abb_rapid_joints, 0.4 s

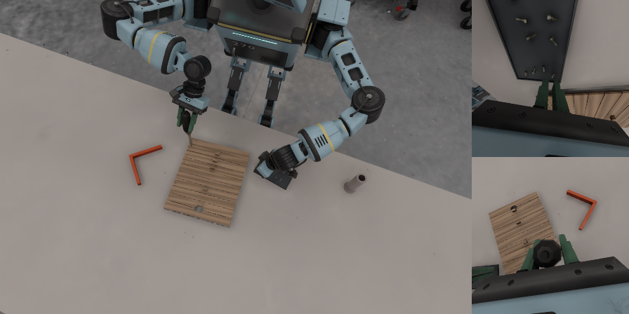R joints 139 35 -101 118 -111 84 -85, 544 -144 955, 54 -10 -84, -18 -98 0, 35. L joints 124 35 -110 86 116 -64 -74, 542 148 791, -16 -34 -93, 91 -42 0, 9. Torso joints 347. Base. Camera 1010 138 1811, -42 -8 -90, -28 96 5
T_ROB_R: MoveAbsJ [139.3,35.2,-101.4,117.8,-110.8,83.8,-85.5], vmax, fine, tool0;
T_ROB_R: g_MoveTo 35.0;
T_ROB_L: MoveAbsJ [123.7,35.2,-110.3,85.7,115.9,-63.6,-73.9], vmax, fine, tool0;
T_ROB_L: g_MoveTo 9.2;
Set_torso [347.3];
Set_base [0.0,0.0,0.0];

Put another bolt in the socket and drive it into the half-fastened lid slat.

T_ROB_R: MoveAbsJ [139.1,35.1,-101.5,117.8,-111.0,83.8,-85.4], vmax, fine, tool0;
T_ROB_R: g_MoveTo 0.1;
T_ROB_L: MoveAbsJ [122.3,34.9,-110.4,85.2,115.0,-62.6,-74.1], vmax, fine, tool0;
T_ROB_L: g_MoveTo 9.6;
Set_base [0.1,0.2,0.0];
